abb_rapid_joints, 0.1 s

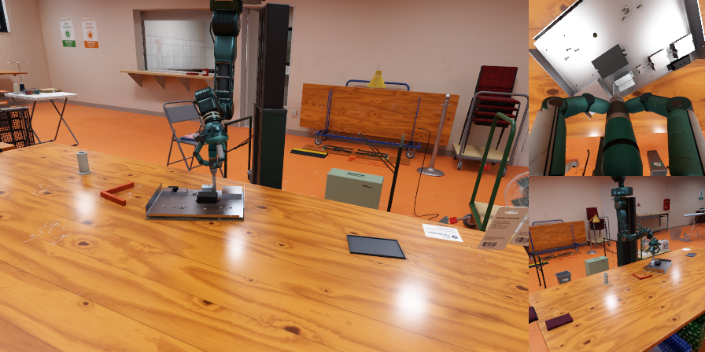R joints -73 3 110 23 -81 144, 150 361 125, 1 0 -100, 36 -93 0, 24, tips 0 -20 136, 19 11 136, -17 10 136. Torso joints 747. Base. Camera 199 1485 494, -19 -92 -34, -98 19 5
MoveAbsJ [-72.6,3.4,110.3,23.3,-80.9,144.5], vmax, fine, tool0;
g_MoveTo 24.0;
Set_thumb [0.0,-20.3,135.6];
Set_index [18.5,10.7,135.9];
Set_middle [-16.7,9.6,135.6];
Set_torso [746.9];
Set_base [0.0,0.0,0.0];

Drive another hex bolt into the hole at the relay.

MoveAbsJ [-73.1,3.3,110.2,22.7,-80.6,144.7], vmax, fine, tool0;
g_MoveTo 9.0;
Set_thumb [0.0,-6.3,126.6];
Set_index [2.5,-6.3,118.9];
Set_middle [-6.7,-6.4,126.6];
Set_base [-0.1,0.0,0.0];
